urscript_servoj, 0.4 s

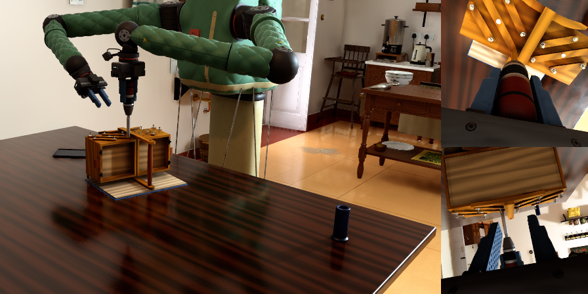R joints 79 53 -99 117 -71 27 140, 673 -46 238, 8 83 -56, -99 10 0, 33. L joints 74 43 -73 108 81 -99 152, 747 166 297, 0 0 -100, -100 0 0, 35. Torso joints 754. Camera 1955 1449 631, -78 -57 -27, -60 80 5
servoj([1.3846, 0.9177, -1.7202, 2.0493, -1.2408, 0.4699, 2.4375]) # right
rq_move(178) # right
servoj([1.2974, 0.7584, -1.2809, 1.8892, 1.4087, -1.7193, 2.6604]) # left
rq_move(173) # left
set_torso([0.754])

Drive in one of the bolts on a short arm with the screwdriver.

servoj([1.3852, 0.9184, -1.7205, 2.0507, -1.2416, 0.4695, 2.4383]) # right
servoj([1.3225, 0.7344, -1.2649, 1.8443, 1.4246, -1.7439, 2.6392]) # left
rq_move(196) # left
